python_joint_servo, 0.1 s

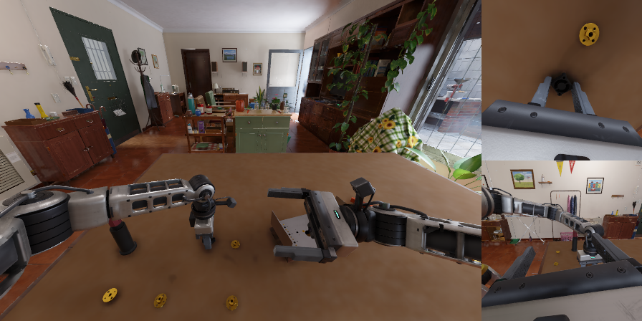R joints 76 70 -96 121 10 38 -131, 355 -73 253, 4 100 7, 98 -5 21, 110. L joints 78 25 -95 82 -100 78 -27, 488 103 16, 1 0 -100, -100 -9 0, 40. Torso joints 352. Base. Head -1 27. Camera 131 -1 494, 89 -1 -46, -1 -100 0
right.servo_j([1.325, 1.214, -1.680, 2.120, 0.183, 0.661, -2.283])
right.gripper.move(0.110)
left.servo_j([1.362, 0.442, -1.664, 1.428, -1.738, 1.362, -0.463])
left.gripper.move(0.040)
torso.move(0.352)
base.move(0.000, 0.000, 0.000)
head.move(-0.011, 0.479)

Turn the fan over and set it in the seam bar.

right.servo_j([1.376, 1.178, -1.773, 2.138, 0.225, 0.620, -2.246])
left.servo_j([1.361, 0.442, -1.665, 1.427, -1.739, 1.361, -0.464])
left.gripper.move(0.034)
torso.move(0.353)
